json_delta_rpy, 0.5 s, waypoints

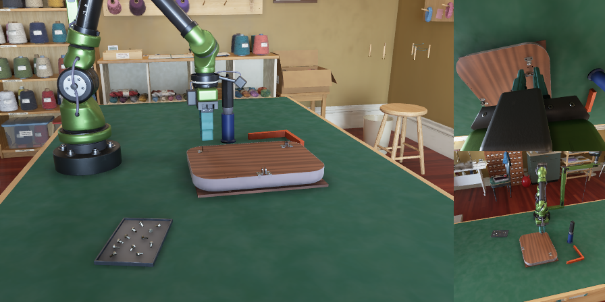R 308 -75 87, 0 0 -100, -1 100 0, 19. Camera 200 -1078 375, 15 94 -32, 99 -16 -1

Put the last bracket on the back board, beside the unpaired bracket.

{"arm": {"position": {"x": 0.4, "y": 0.2, "z": -18.1}, "grip": 0.18}}
